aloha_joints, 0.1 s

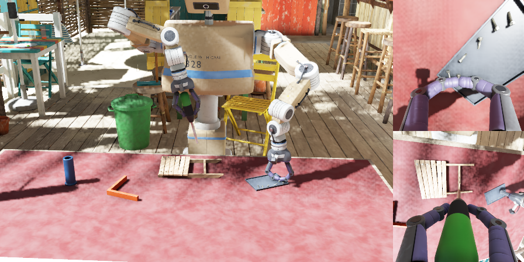R joints 117 15 -109 111 -55 18 100, 345 -64 266, 0 23 -97, 0 97 23, 28, tips 0 -22 146, 0 22 146. L joints 74 30 -109 75 -63 -13 -154, 409 309 2, 3 10 -99, -34 -93 -10, 0, tips 0 7 129, 0 -6 130. Torso joints 541. Base. Camera 1936 49 828, -93 -5 -37, -5 100 0
[1.291, 0.522, -1.898, 1.312, -1.098, -0.222, -2.686, 0.00, 0.000, 0.007, 0.129, 0.000, -0.006, 0.130, 2.048, 0.259, -1.907, 1.931, -0.965, 0.317, 1.737, 0.22, 0.000, -0.022, 0.146, 0.000, 0.022, 0.146, 0.541, 0.000, 0.000, 0.000]

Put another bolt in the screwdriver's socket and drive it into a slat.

[1.332, 0.542, -1.875, 1.388, -1.155, -0.227, -2.624, 0.00, 0.000, -0.002, 0.123, 0.000, 0.008, 0.121, 2.051, 0.260, -1.906, 1.933, -0.966, 0.319, 1.738, 0.10, 0.000, 0.005, 0.133, 0.000, -0.018, 0.123, 0.541, 0.000, 0.000, 0.000]
